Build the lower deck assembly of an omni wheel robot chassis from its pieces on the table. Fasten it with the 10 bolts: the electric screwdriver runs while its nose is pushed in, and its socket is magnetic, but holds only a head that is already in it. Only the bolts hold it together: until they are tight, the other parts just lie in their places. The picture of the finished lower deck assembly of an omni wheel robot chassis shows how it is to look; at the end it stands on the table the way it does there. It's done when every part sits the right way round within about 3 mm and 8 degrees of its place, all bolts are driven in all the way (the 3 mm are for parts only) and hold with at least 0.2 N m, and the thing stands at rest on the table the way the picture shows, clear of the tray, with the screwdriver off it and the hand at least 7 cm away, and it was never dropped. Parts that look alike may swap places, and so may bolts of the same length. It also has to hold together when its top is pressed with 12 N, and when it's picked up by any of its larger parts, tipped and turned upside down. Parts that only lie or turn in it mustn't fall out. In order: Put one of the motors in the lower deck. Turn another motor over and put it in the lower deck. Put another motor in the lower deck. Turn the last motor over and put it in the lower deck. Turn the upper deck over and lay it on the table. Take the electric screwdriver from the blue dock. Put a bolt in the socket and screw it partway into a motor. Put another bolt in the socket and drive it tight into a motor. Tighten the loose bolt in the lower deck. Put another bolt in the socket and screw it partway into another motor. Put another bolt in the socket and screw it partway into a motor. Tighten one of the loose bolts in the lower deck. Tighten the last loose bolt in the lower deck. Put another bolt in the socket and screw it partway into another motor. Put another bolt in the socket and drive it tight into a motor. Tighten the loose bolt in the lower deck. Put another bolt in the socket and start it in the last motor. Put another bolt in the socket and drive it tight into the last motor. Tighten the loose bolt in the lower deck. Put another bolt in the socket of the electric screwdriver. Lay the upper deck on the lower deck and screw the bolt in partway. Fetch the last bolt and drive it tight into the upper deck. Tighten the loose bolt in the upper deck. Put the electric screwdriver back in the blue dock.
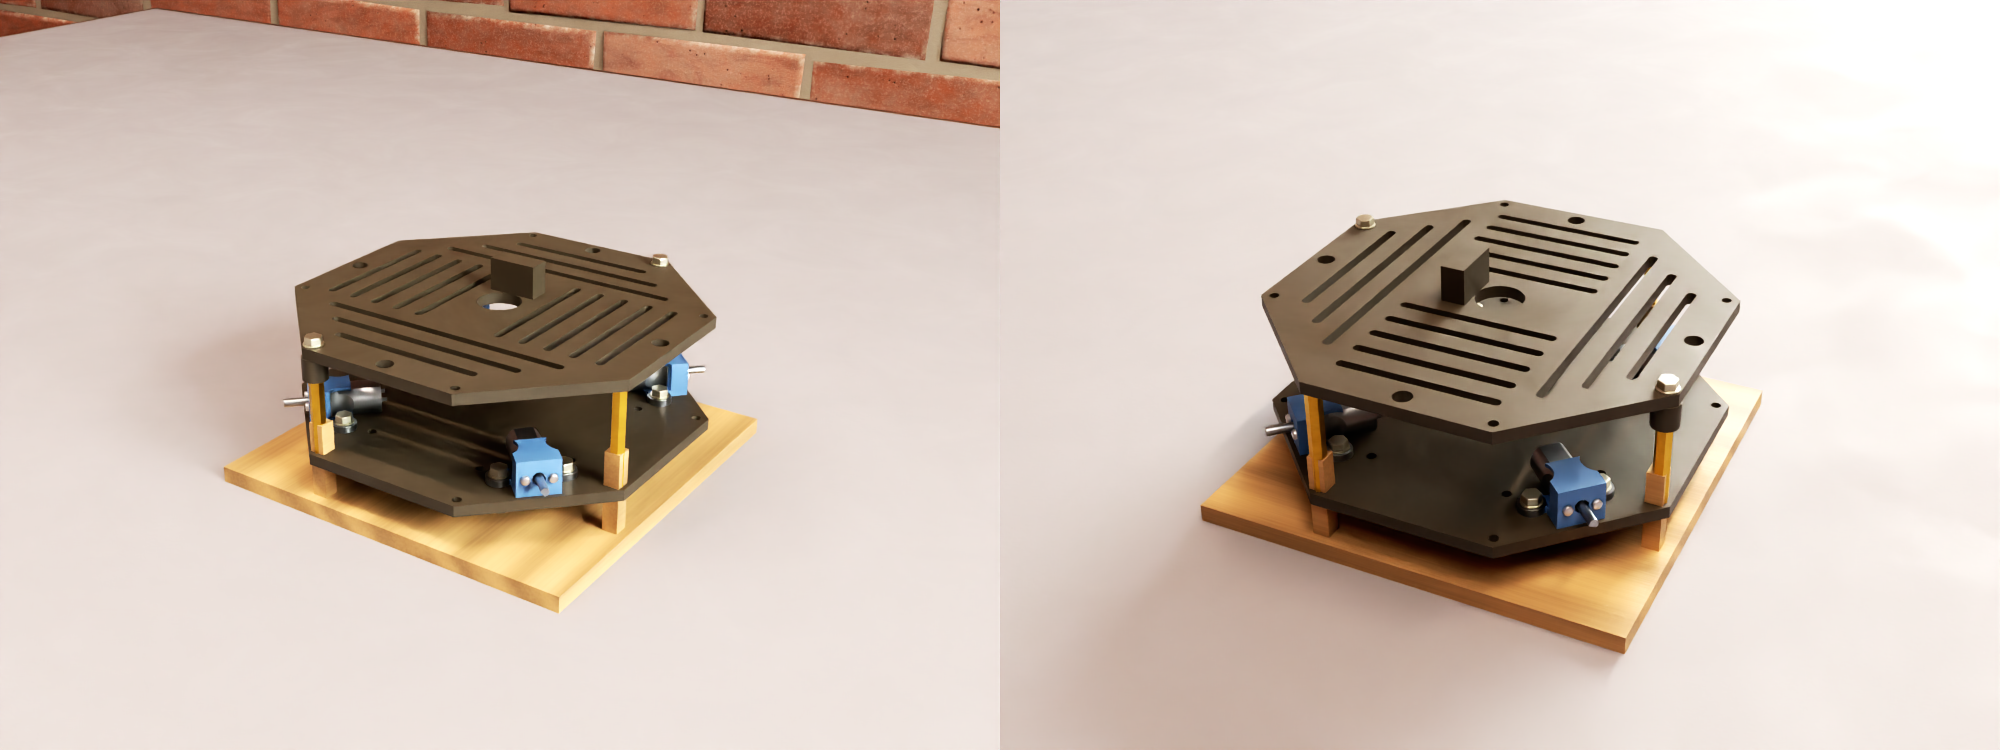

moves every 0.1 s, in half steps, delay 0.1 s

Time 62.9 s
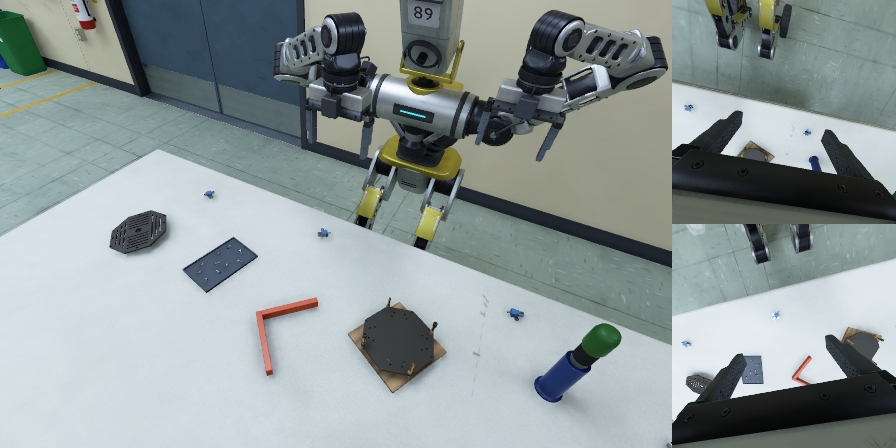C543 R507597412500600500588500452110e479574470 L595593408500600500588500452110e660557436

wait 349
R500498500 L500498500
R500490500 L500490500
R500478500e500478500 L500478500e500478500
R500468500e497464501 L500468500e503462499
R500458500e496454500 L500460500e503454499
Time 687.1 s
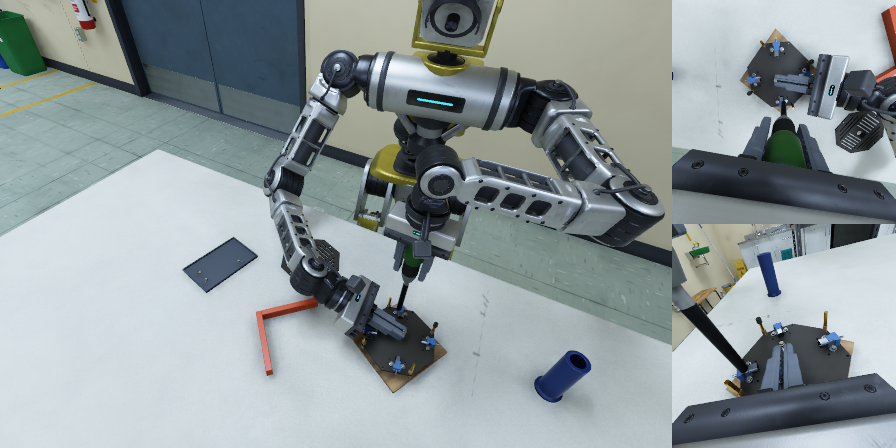C543 R542656339586537465462499407002e475633428 L542624352499600499413500548036e613583349

L514508497
L505506499
L500506500
L500506500
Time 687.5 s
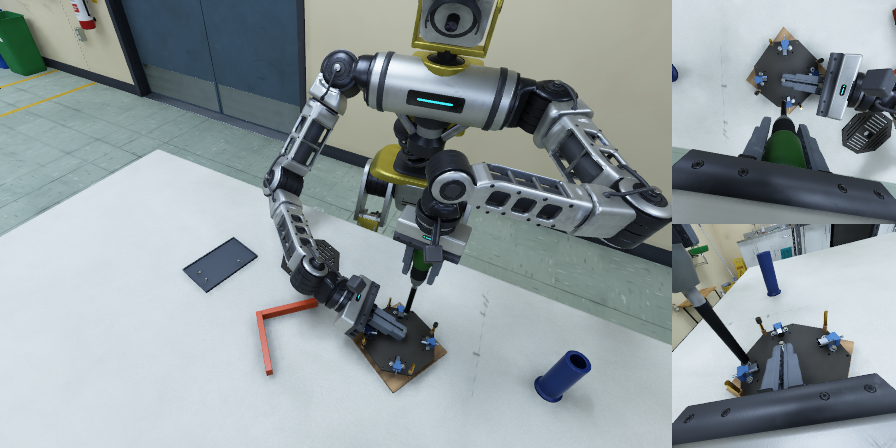C543 R542656339586537465462500407002e475633428 L545626351499600499413500548036e617584349

hold
L498500499
hold
hold
L500502500
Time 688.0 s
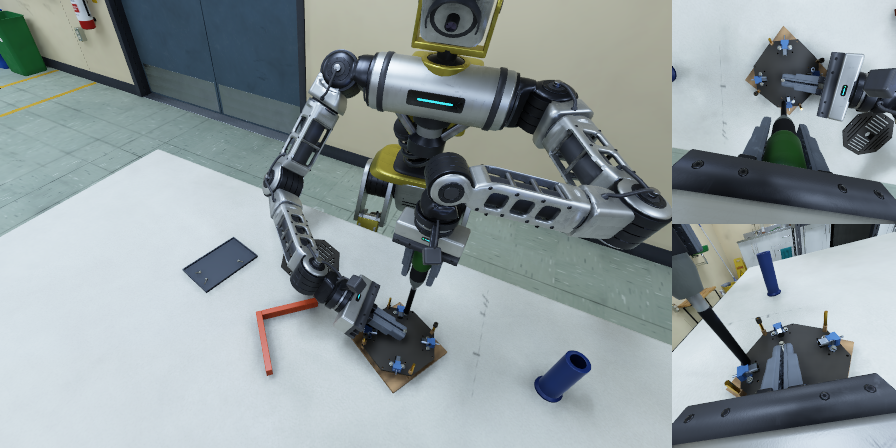C543 R542656339586537465462500407002e475633428 L545627351499600499413500548036e617584349

L500504500
hold
hold
hold
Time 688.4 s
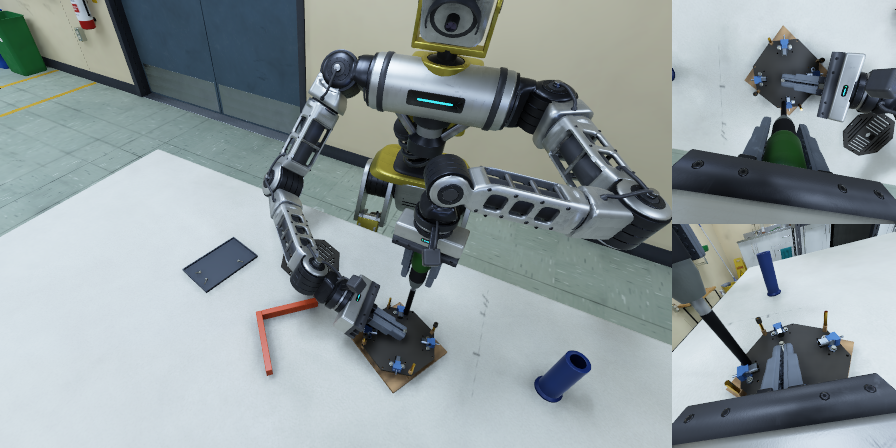C543 R542656339586537465462500407002e475633428 L545628351499600499413500548036e617585349

hold
Re485486493
hold
hold
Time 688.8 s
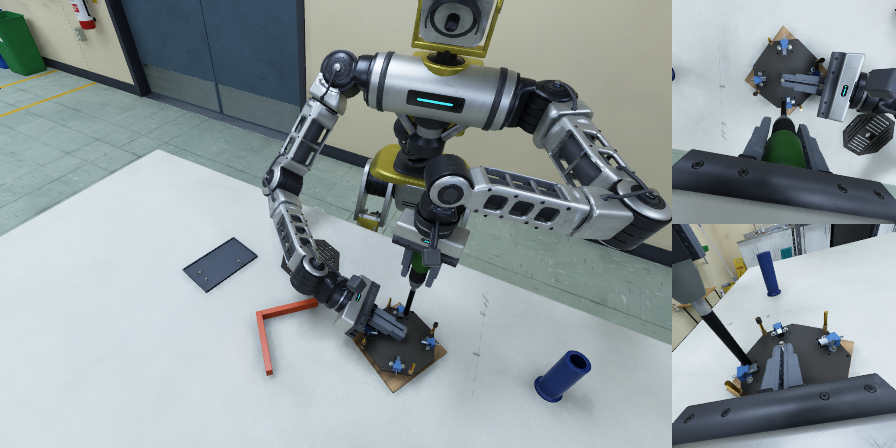C543 R542656339586537465462500407002e473632427 L545628351499600499413500548036e617585349

hold
hold
hold
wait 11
L500502500
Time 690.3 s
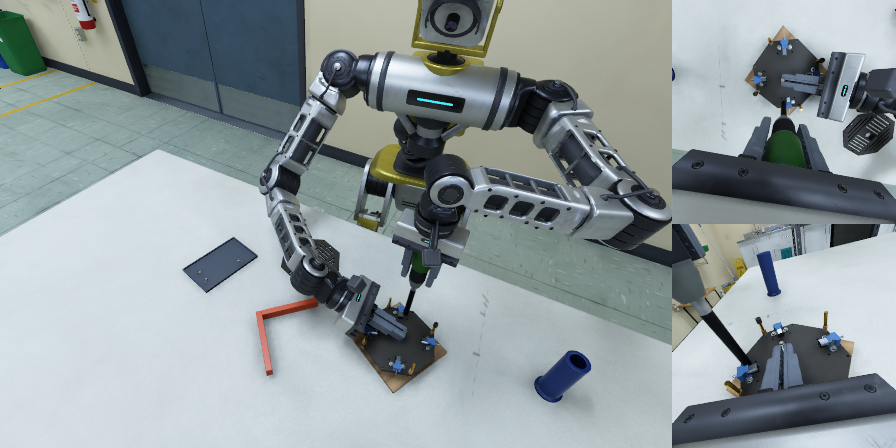C543 R542656339586537465462500407002e473631427 L545628351499600499413500548036e617585349

L500508500
L501510498502500501500
L504510498502500504500
L507508500501500505500
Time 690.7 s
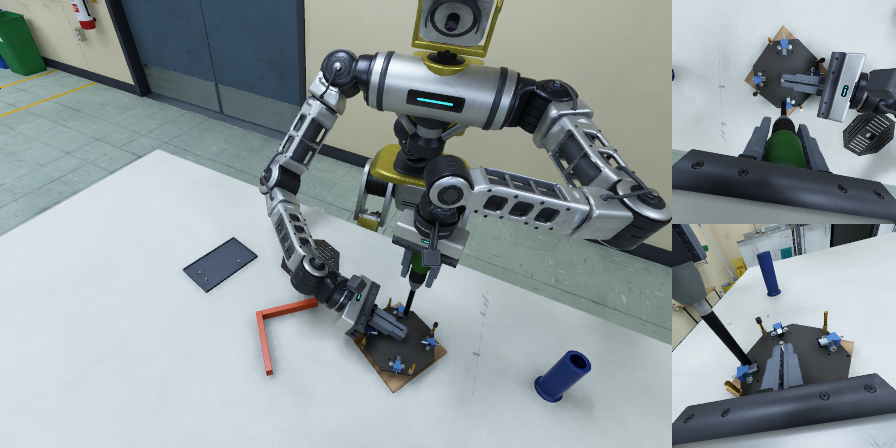C543 R542656339586537465462499407002e473631427 L545628351499600499413500549036e617585349

L507508500501500505500
L508508498501500505500
L508508498501500505500
L505508499502500504500
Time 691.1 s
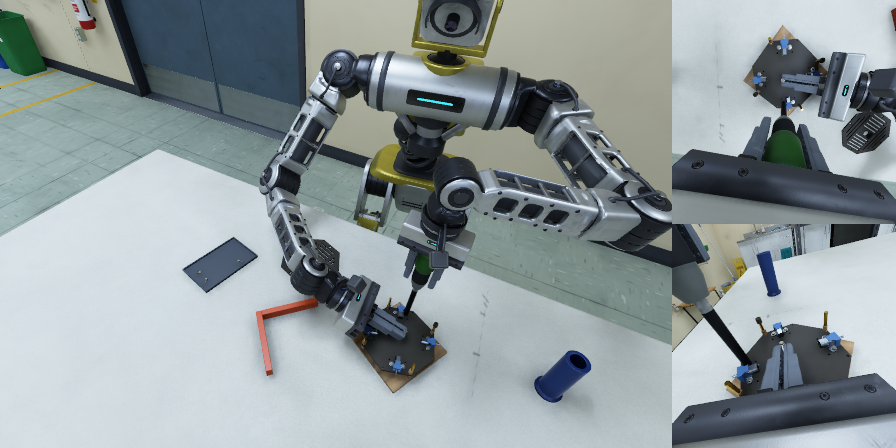C543 R542656339586537465462499407002e473631427 L546628351494600500413495549036e621586350

hold
hold
L500510500
hold
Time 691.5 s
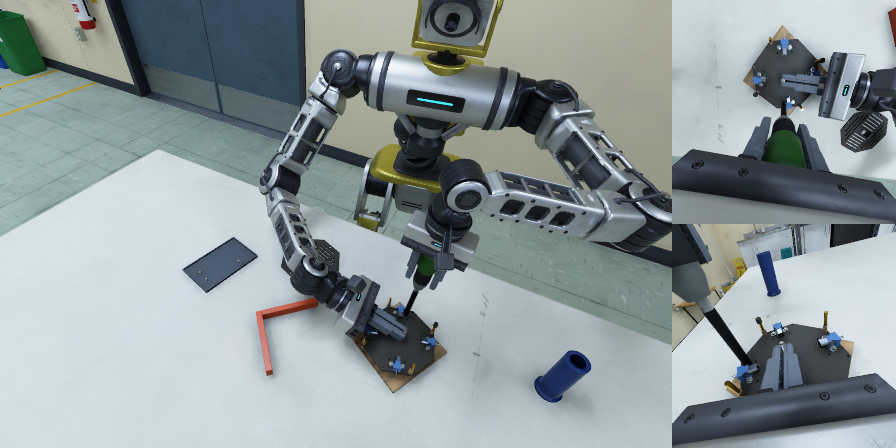C543 R542656339586537465462499407002e473631427 L547629351492600500413493548036e622587350

hold
hold
hold
hold
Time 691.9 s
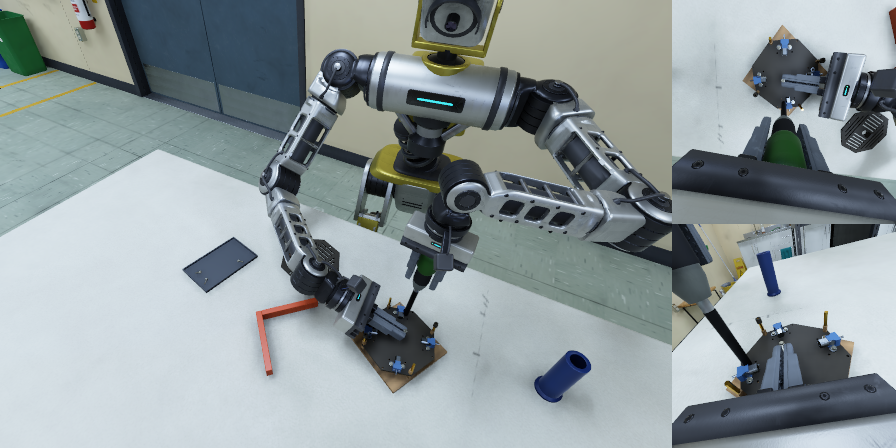C543 R542656339586537465462499407002e473631427 L547629351492600500413493548036e622587350

L502510501
hold
hold
hold
